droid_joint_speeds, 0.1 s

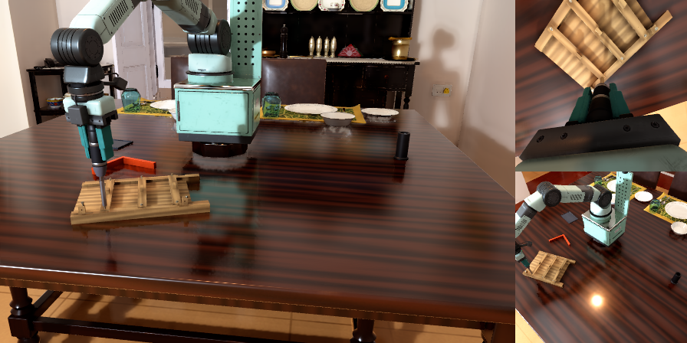R joints 10 61 -2 63 2 63 1, 591 -139 157, -11 3 -99, 23 97 1, 31. Camera 1436 313 429, -94 -12 -33, -13 99 1

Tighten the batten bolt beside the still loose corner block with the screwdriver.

[0.00, 0.00, 0.00, -0.01, 0.00, 0.01, 0.00, 1.00]
